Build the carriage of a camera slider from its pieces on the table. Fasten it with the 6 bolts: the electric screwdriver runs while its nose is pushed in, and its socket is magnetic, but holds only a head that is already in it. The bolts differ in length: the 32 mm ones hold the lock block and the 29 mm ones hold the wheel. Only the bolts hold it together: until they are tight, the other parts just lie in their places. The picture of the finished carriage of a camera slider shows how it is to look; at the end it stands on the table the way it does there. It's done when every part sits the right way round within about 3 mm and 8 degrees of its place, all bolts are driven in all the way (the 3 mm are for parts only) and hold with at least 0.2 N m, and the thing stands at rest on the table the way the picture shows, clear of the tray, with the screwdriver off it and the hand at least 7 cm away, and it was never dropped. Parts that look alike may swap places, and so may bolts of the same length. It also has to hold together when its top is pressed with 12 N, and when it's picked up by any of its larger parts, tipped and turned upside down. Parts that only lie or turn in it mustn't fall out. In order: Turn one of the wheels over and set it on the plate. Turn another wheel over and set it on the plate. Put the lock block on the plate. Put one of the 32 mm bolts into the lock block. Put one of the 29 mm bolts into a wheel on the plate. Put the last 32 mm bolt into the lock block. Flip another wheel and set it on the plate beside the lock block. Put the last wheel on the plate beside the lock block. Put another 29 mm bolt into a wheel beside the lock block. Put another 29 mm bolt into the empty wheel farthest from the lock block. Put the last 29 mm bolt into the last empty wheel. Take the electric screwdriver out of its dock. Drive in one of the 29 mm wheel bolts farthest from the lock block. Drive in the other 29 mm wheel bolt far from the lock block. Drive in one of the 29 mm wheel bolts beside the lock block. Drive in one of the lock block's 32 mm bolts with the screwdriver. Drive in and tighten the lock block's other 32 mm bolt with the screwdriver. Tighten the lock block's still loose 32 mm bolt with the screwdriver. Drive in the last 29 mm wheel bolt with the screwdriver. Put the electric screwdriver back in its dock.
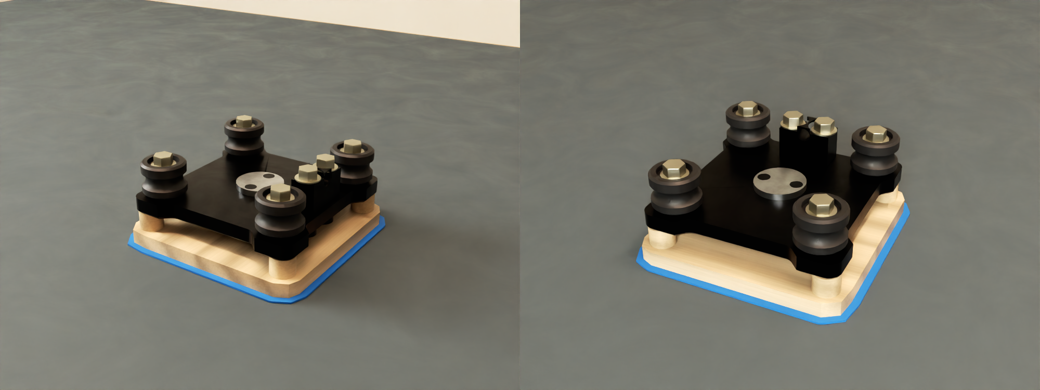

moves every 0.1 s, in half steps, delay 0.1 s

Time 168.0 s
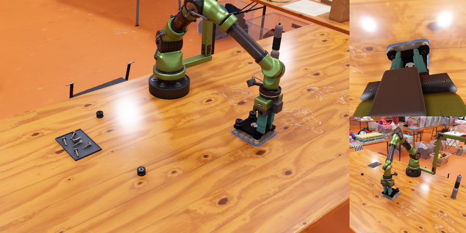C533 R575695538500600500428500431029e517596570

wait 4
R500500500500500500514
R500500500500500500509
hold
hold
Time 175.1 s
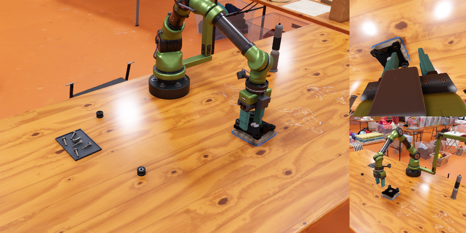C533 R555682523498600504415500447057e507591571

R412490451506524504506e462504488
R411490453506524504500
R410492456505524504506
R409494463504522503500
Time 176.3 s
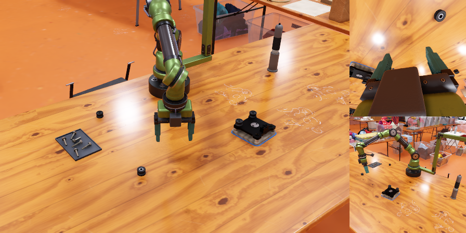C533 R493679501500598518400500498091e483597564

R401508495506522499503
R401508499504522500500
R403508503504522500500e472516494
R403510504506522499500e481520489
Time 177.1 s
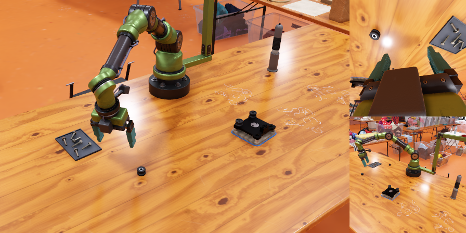C533 R449684504509596525405501531094e471607559

R407518525504520500500e478538484
R407520529504522498500e473542487
R406522532504522498500e467548488
R410526535505520497500e461554491
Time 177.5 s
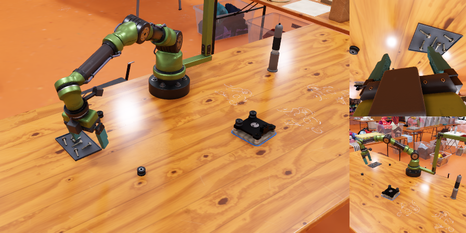C533 R429688510515595527411501546094e465616556

R418526533505520497500e459558494
R431522528504516498500e462554497
R450514521502512499500
R472508512
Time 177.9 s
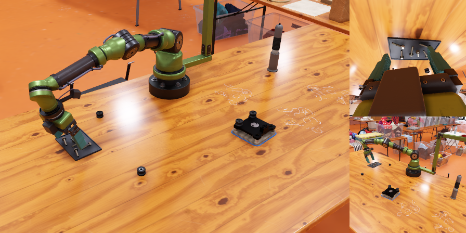C533 R414693516520594527418501557094e457628555

R488504504e496514497
hold
hold
hold
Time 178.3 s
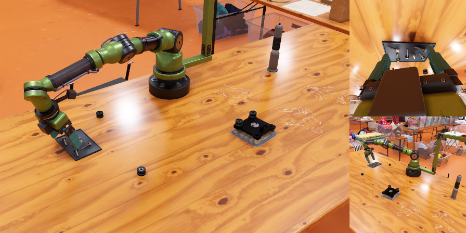C533 R412693517520594527418501557094e456630555

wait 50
R498498501
R498496501500500500496
R499490503498496501500
R498488505497488504485e520484494
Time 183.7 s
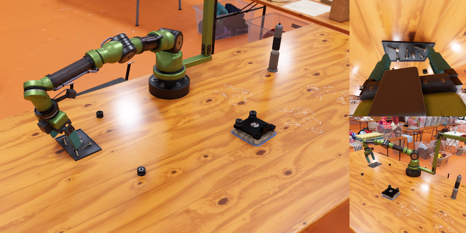C533 R412692517519594527417501556094e457628555

R496490509496480505500
R493492513493472504473
R492494515491468505500
R490498516491466505488
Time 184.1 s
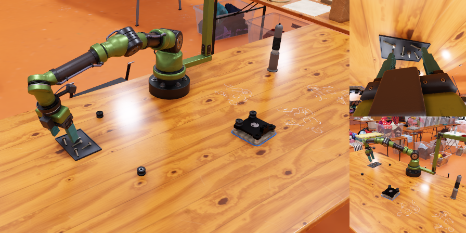C533 R410690519511596525408500539066e463621555

R492500515490466503500
R492502515490468503489
R492502515490468503500
R492502515489466501493
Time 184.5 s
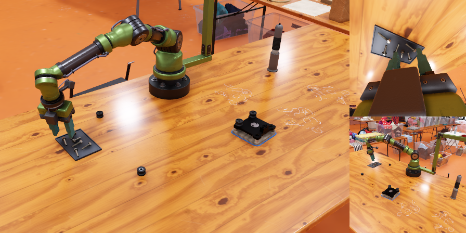C533 R409691523503598519401500515043e467613557

R491502513489466501500e511472512
R491504513489466501495
R494504514489466501500
R495504516490466498500
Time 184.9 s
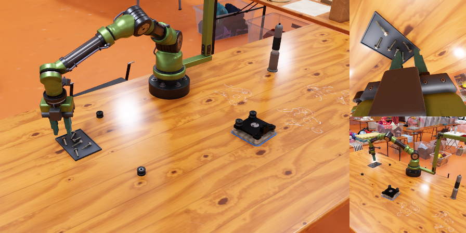C533 R407692526498599511401499488031e468606561

R494506514489466497500e498482514
R494508514489468497500e502490508
R496512513492470497500e502494504
R497514511492474497503e499498503
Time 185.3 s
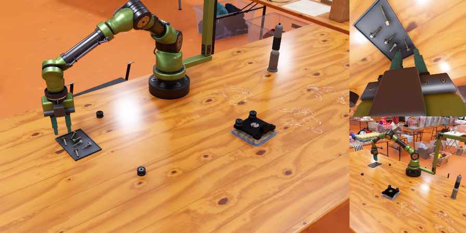C533 R406694529499600502408500462031e468603563

R495516507495484498500
R497518504497492499500e499508494
R501514502
R500506500500498500503e506508490
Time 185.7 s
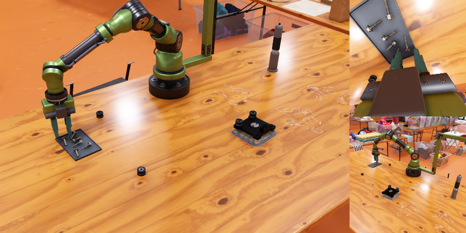C533 R405697530499600500410499456034e468605562

R498502501500498500496
R500502500500500500500
hold
R502500499500500500506
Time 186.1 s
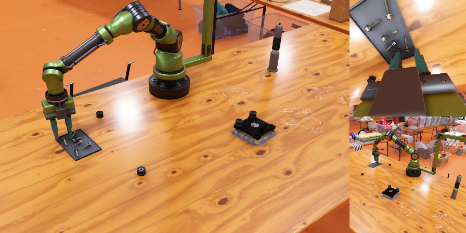C533 R405697530499600500410499456030e468605561

hold
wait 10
R498502501500502500490
R496504502
R496508500499504498500
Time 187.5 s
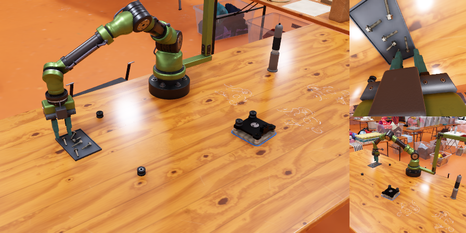C533 R405698530499600500410499456030e468606561

R497510499
R500510500
R500512500
R500512500
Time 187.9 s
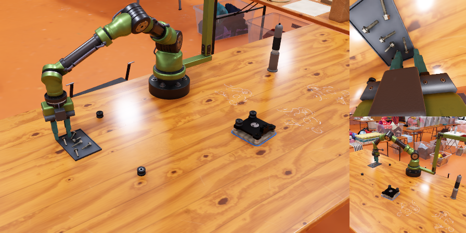C533 R405700530500600500409500458030e467607561

R500510500
R500510500
R498512501
R500500500
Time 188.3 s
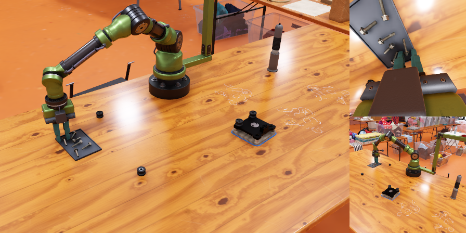C533 R405701530500600499409500458019e467607561

hold
hold
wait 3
R500500500500500500480
hold
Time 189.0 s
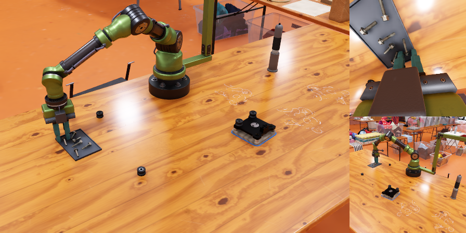C533 R405701530500600500409500458020e467607561

hold
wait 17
R500500500
R500498500
R502490499
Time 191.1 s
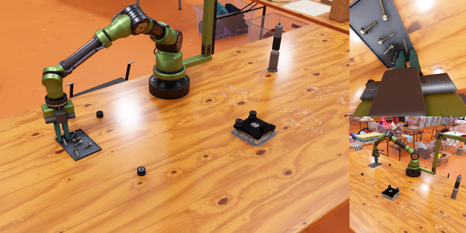C533 R405701530500600500409500458013e467607561

R506478495503498501500
R520468486506492504500
R540464473509486504500
R560466463513480507500
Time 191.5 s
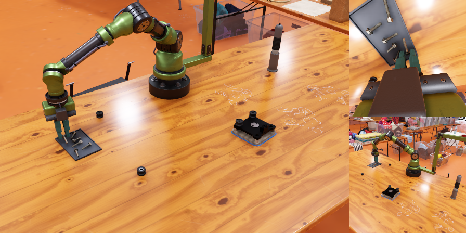C533 R408696528498600503411500454013e472605561

R571468455516476510500
R576472452517474511500
R581474452517474511500e572502488
R585474454515474512500
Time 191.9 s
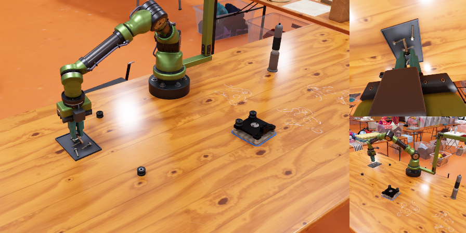C533 R424689518489599513421500438013e487604558

R585476459514474515500
R586478463514472515500
R588480466514474515500
R589480468513474516500
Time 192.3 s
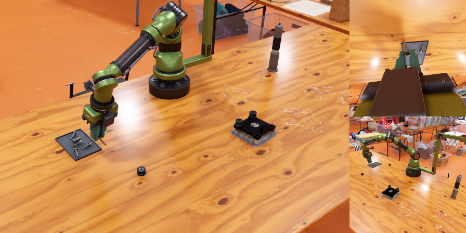C533 R443684509475595520436499423013e502604558

R591480471511474517500
R593482475511472517500e571512511
R595484479509474518500
R594486481509474518500
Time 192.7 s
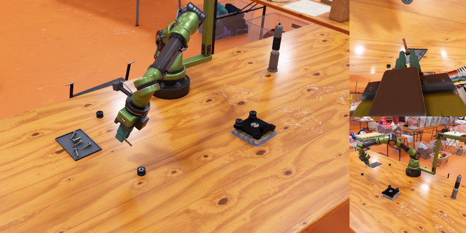C533 R464679503458588521453499412013e517606561

R595486487507474519500
R597486491506474520500
R597486493506472520500
R597488496506472520500
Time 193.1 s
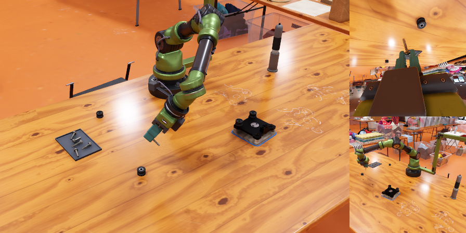C533 R485676500442580515472498404013e530608567

R597490500504474521500
R597490504502474521500
R596490507502474521500e559522540
R596490512501474520500
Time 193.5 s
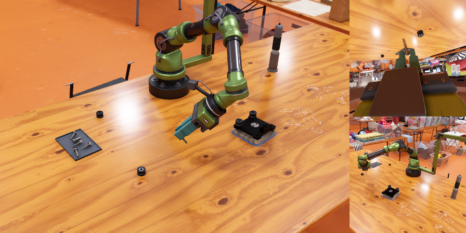C533 R506674501428569503493497400013e543613574

R595490514499474521500
R594492517498472521500
R594496521497472520500
R594496526497474520500
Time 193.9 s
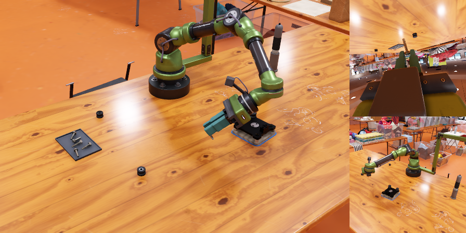C533 R528672504419557486514497401013e553617585

R594496530495474521500
R592498536492472520500e541530562
R593500540492472520500
R590500544492472520500
